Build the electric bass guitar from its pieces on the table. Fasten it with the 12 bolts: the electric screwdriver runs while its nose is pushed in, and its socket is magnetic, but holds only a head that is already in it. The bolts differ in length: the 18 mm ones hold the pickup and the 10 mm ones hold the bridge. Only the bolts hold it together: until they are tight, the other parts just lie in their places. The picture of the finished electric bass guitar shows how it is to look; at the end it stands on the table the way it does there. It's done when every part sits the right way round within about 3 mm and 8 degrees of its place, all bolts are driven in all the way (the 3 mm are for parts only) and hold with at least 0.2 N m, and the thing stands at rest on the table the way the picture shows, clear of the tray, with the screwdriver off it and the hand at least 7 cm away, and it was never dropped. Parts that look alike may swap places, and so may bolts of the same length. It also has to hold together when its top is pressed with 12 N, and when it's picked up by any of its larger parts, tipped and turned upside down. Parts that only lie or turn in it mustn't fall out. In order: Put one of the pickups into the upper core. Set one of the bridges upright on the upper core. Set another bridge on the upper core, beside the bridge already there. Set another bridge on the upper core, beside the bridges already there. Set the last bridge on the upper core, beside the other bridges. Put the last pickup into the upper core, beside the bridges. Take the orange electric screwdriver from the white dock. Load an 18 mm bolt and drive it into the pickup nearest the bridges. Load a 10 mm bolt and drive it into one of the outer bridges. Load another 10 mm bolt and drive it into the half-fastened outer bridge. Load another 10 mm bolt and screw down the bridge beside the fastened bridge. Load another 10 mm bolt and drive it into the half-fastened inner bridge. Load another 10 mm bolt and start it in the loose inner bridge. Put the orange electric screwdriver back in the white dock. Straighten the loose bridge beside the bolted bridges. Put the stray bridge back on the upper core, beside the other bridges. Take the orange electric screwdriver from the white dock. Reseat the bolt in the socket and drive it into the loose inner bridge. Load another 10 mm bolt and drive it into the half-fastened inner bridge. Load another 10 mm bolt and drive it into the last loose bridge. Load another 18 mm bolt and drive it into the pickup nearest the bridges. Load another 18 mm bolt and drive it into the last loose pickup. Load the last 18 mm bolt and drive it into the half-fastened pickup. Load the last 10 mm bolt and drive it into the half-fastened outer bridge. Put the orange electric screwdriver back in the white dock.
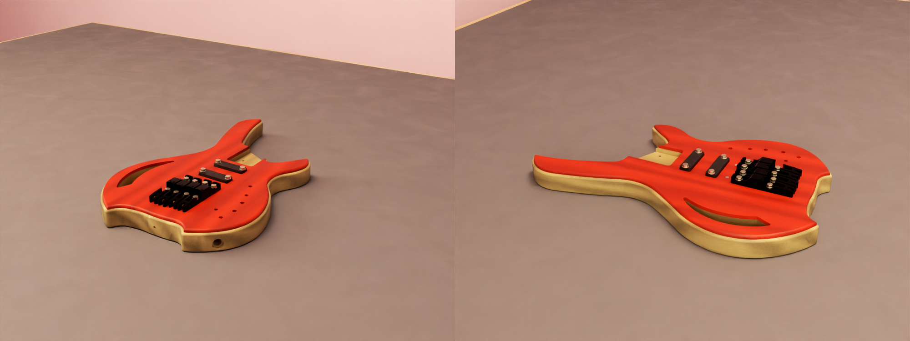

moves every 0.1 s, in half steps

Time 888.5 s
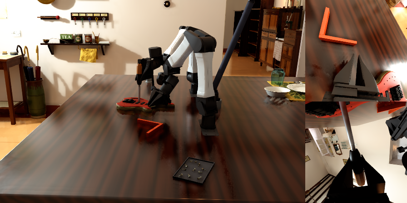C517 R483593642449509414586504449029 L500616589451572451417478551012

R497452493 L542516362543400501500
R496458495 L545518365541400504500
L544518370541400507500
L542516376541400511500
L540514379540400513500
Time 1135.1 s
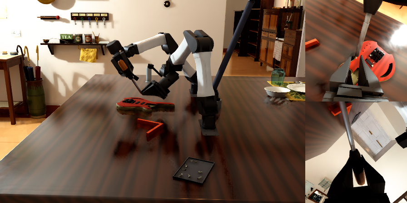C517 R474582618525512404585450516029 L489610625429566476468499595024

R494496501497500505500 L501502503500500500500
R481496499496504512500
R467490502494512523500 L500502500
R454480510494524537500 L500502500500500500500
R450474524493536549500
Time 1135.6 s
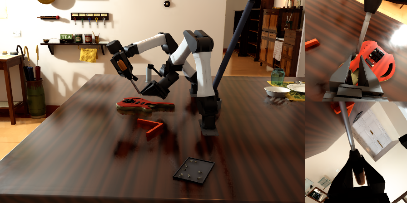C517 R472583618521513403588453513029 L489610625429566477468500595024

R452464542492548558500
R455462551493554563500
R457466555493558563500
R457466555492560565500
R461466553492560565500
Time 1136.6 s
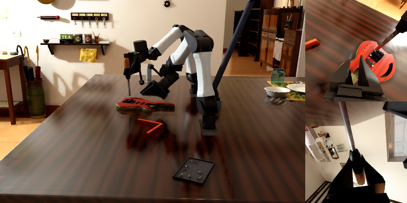C517 R469586637458511410590499457029 L489610625429566477468500595024

R483486527495522528500
R484490520495514521500
R484490516496506517500
R487486508
R488484504
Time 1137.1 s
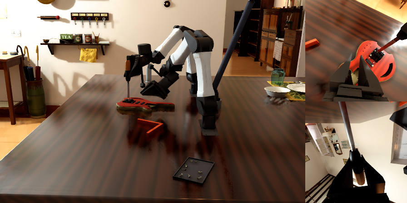C517 R468589642449509415586504449029 L489610625429566477468500595024

R490482500495500514500
hold
hold
hold
hold
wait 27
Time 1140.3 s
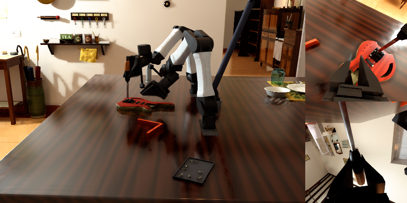C517 R467590642449509415586505449029 L489611625429566476468500595024

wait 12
R495476497
hold
hold
hold
hold
hold
hold
hold
hold
hold
hold
R494478498
hold
R496480499
R496482499
R496484499
R496486499
R494486501
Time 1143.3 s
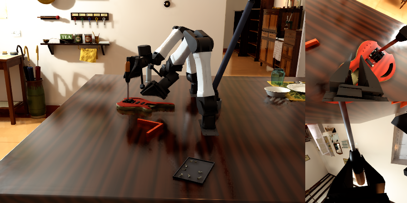C517 R468591642448509415586505449029 L489611625429566476468500595024

R494486501
R494484498
R494482498
R495484497
R496488495
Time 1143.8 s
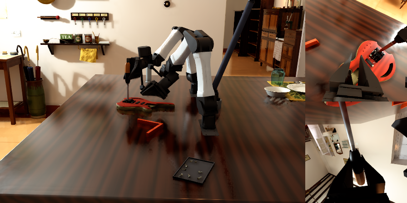C517 R467593643448509415586505448029 L489611625429566476468500595024

hold
R497486493
hold
R496482495
hold
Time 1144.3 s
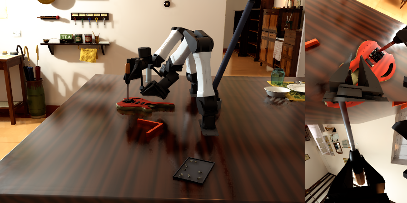C517 R468594642449508415586505449029 L489611625429566476468500595024

hold
hold
hold
hold
hold
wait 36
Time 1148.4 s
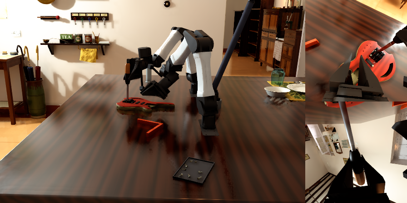C517 R468594642449508415586505449029 L489611625429566476468500595024

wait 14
R497478498
R498474499
R500470500497500505500
R499464497
R501460496496500502500
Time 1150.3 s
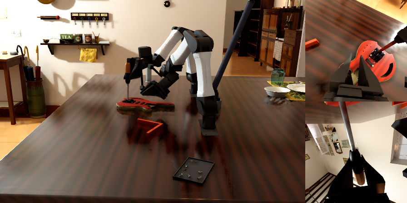C517 R468592642449508415586506449029 L489611625429566476468500595024

R500462490494500501500
R502468487493500500500
R502474487
R500480490493498503500
R496482495492498504500
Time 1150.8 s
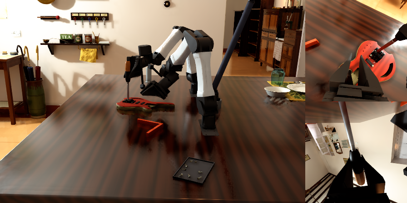C517 R468590641449508414586504449029 L489611625429566476468500595024

R496486499
R494486501
R496484499493496507500
hold
hold
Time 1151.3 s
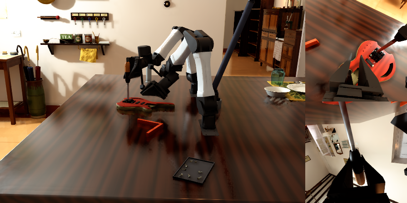C517 R468592642449508414586502449029 L489611625429566476468500595024

hold
hold
hold
hold
hold
R498480496
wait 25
R498478496
hold
hold
hold
hold
hold
hold
hold
hold
hold
hold
hold
hold
hold
hold
hold
hold
hold
hold
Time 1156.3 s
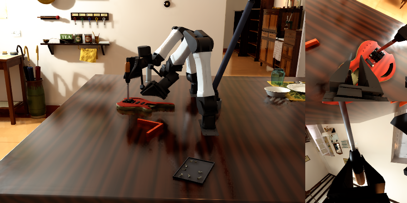C517 R468592642449508414586503449029 L489611625429566476468500595024

hold
hold
hold
hold
hold
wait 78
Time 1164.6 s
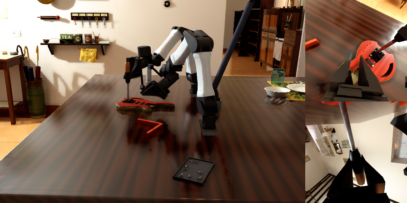C517 R468592642449508414586503449029 L489611625429566476468500595024

hold
hold
hold
hold
hold
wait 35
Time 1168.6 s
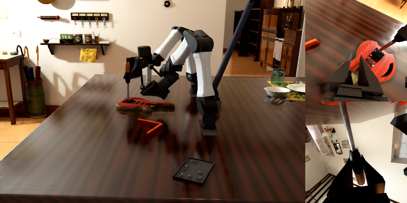C517 R468592642449508414586503449029 L489611625429566476468500595024

hold
hold
hold
hold
hold
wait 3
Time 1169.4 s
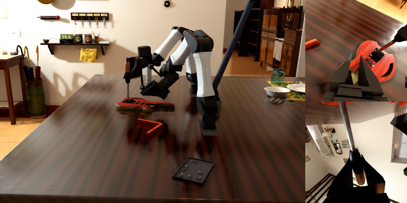C517 R468592642449508414586503449029 L489611625429566476468500595024

hold
hold
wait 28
R499474497
R501472498
R501468498
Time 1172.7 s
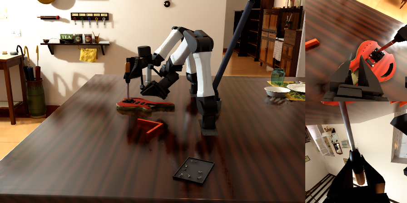C517 R468592642449508414586503449029 L489611625429566476468500595024

R502460497
R502458494
R501458491
R498466489
R496476488
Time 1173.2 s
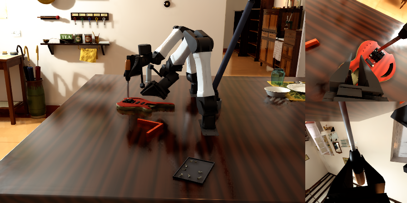C517 R468588641450506414587503450029 L489611625429566476468500595024

R494482491
R491486499
R491488503
R491490506
R492490504
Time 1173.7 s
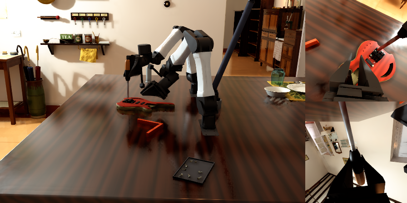C517 R467589641450507414586503450029 L489611625429566476468500595024

hold
R496486502
hold
R498484499
hold
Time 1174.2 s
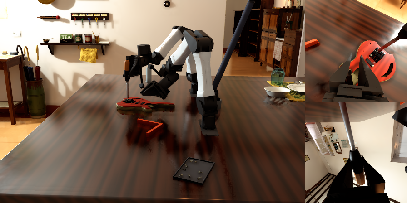C517 R467590642449507414586503449029 L489611625429566476468500595024

hold
hold
hold
hold
hold
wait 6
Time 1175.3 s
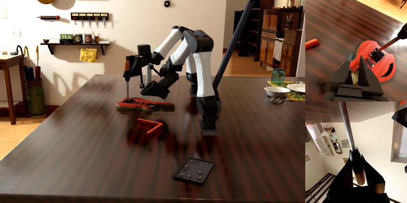C517 R467590642450507414586503450029 L489611625429566476468500595024

hold
hold
hold
hold
hold
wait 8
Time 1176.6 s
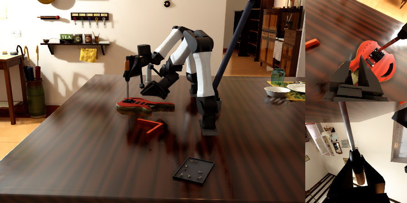C517 R467590642450507414586503450029 L489611625429566476468500595024

hold
hold
hold
hold
hold
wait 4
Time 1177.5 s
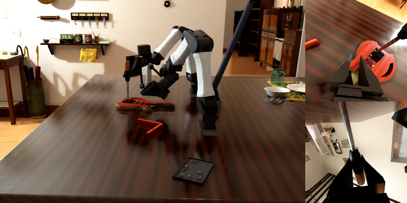C517 R467590642450507414586503450029 L489611625429566476468500595024

hold
hold
hold
hold
hold
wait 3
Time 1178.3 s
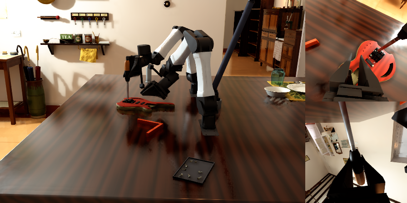C517 R467590642450507414586503450029 L489611625429566476468500595024

hold
hold
hold
hold
hold
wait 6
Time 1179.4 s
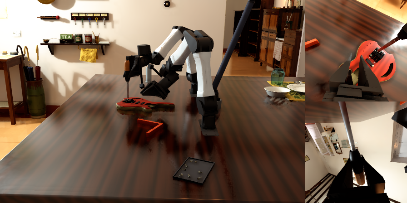C517 R467590642450507414586503450029 L489611625429566476468500595024

hold
hold
hold
hold
hold
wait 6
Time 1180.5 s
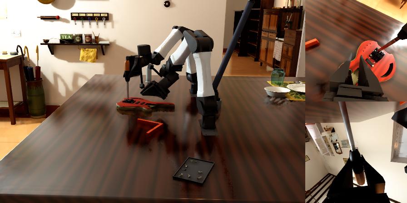C517 R467590642450507414586503450029 L489611625429566476468500595024

hold
hold
hold
hold
hold
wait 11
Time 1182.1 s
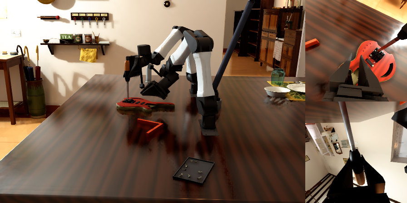C517 R467590642450507414586503450029 L489611625429566476468500595024

hold
hold
hold
hold
hold
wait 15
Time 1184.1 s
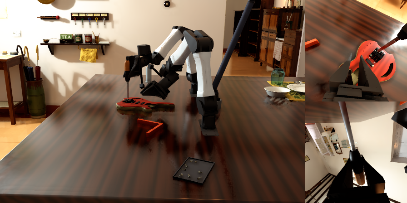C517 R467590642450507414586502450029 L489611625429566476468500595024

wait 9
R495482497
R497484498
R497486498
R497488501
R497488501
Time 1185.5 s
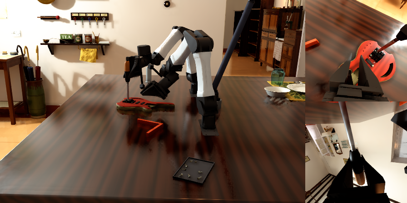C517 R467591642450508414586502450029 L489611625429566476468500595024

R496486502
R496484499
R496484499
R495486497
R498486496
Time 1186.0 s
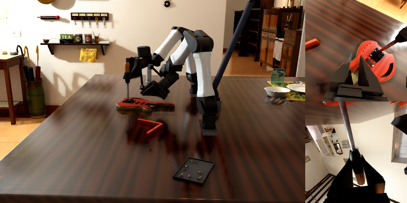C517 R467592643449508414586502449029 L489611625429566476468500595024

R498488496
R499490497
hold
hold
hold
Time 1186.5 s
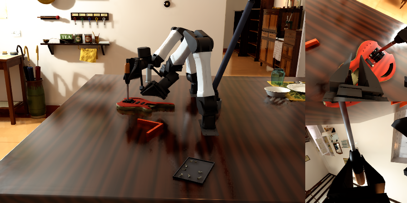C517 R467593643449507414586503449029 L489611625429566476468500595024

hold
hold
hold
hold
hold
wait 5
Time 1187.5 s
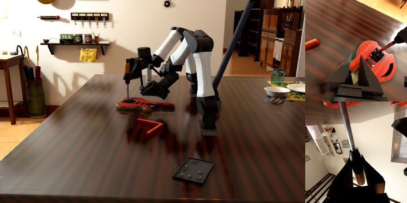C517 R467593643449507414586503449029 L489611625429566476468500595024

hold
hold
hold
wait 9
R497482498
hold
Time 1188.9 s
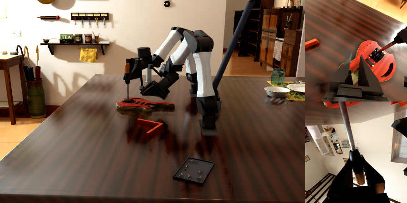C517 R467594643449507414586503449029 L489611625429566476468500595024

hold
R498482496
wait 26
R495480497
hold
R493480495
hold
hold
hold
R495480497
hold
hold
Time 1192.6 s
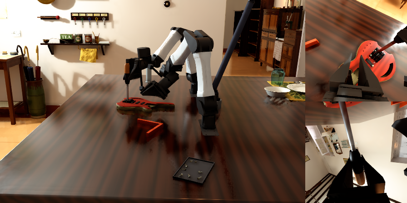C517 R467594643450507414586503450029 L489611625429566476468500595024

hold
hold
R495480497
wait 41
R497482498
R496482499
R496484499
hold
R496484499
hold
hold
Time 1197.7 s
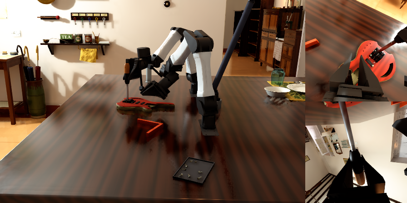C517 R467594643450507414586502450029 L489611625429566476468500595024

hold
hold
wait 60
R496484499
R496492499498500506500
R498502499499500502500
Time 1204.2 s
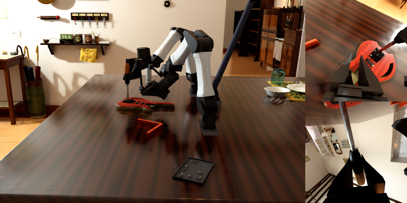C517 R467594643450507414587502450029 L489611625429566476468500595024

R502520501502500497500
R507538505504502491500
R510558507509502484500
R513574509512502476500
R515580510514502473500
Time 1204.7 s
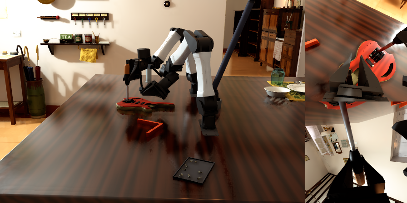C517 R467595643450507414587502450029 L489611625429566476468500595024

R518582510513502470500
hold
R515580510
hold
R515578510
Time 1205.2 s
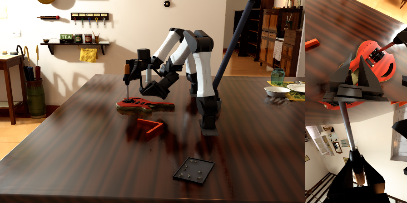C517 R467596643451506413587500451029 L489611625429566476468500595024

R515576510
hold
R513574509
hold
hold
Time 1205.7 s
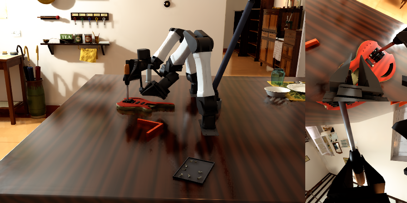C517 R467596643451506413587500451029 L489611625429566476468500595024

R515574510
hold
hold
hold
hold
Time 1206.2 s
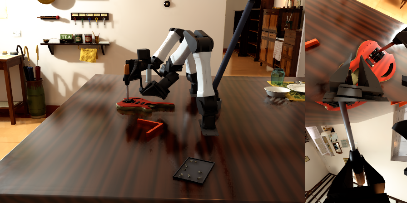C517 R467596643451507413587500451029 L489611625429566476468500595024

hold
hold
hold
hold
hold
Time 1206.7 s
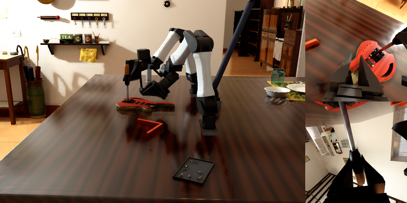C517 R467596643451507413587500451029 L489611625429566476468500595024

hold
hold
hold
hold
hold
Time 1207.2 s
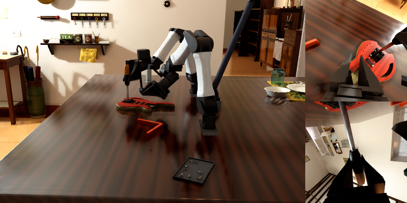C517 R467597643451507413587501451029 L489611625429566476468500595024

hold
hold
hold
hold
hold
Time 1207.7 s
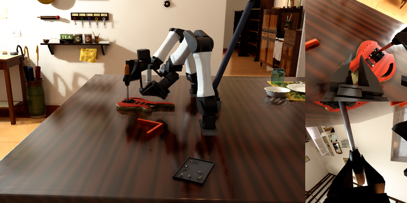C517 R467597643451507413587501450029 L489611625429566476468500595024

hold
hold
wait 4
R514570512
hold
hold
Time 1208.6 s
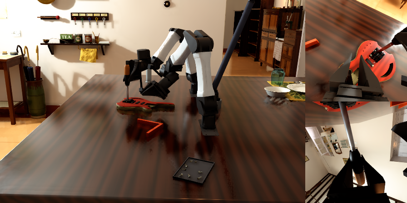C517 R467597643451507413587501451029 L489611625429566476468500595024

hold
R514570512
R514572512
hold
hold
hold
hold
R512572511
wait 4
R515574510
R516576511
hold
R516574511
hold
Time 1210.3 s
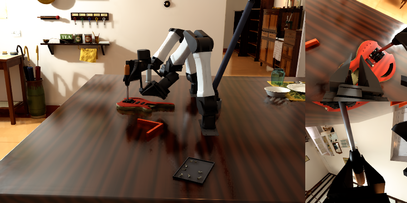C517 R467597643451506413587501451029 L489611625429566476468500595024

hold
R516572509
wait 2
R516570511
R515564510515504474500
R512554508515504479500
R505534506510502485500
R501512503507502493500
R498500503505502496500
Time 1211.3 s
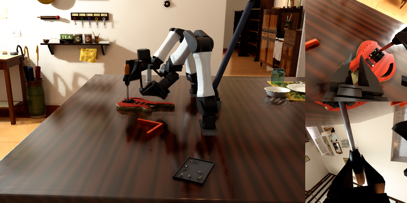C517 R467596643450507413587501450029 L489611625429566476468500595024

R496492502503502499500
R496494502502502501500
R496496502
hold
hold
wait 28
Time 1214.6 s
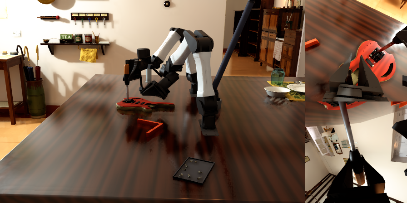C517 R467595643450507414587501450029 L489611625429566476468500595024

hold
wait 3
R499500502
R499504502500500500500
R502514501501500498500
R504530501503500492500
